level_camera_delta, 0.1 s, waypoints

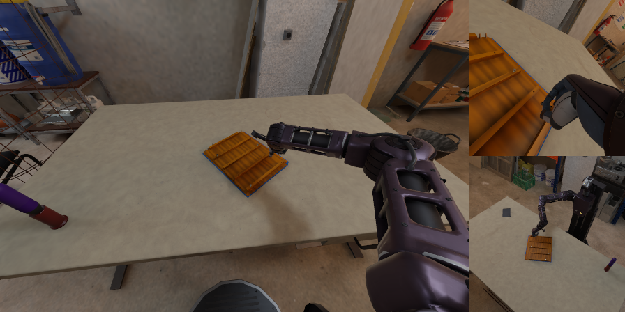R 158 483 480, -13 99 5, 61 4 79, 0, tips 14 36 90, 16 42 91, 6 37 57, -8 35 50, -18 34 46. Base. Head -5 45. Camera 545, 0 71 70, 100 0 0

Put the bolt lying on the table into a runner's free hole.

R500485500500502499501t501502498i500499499m500500500r500500500l500500500 B500501500 E497499
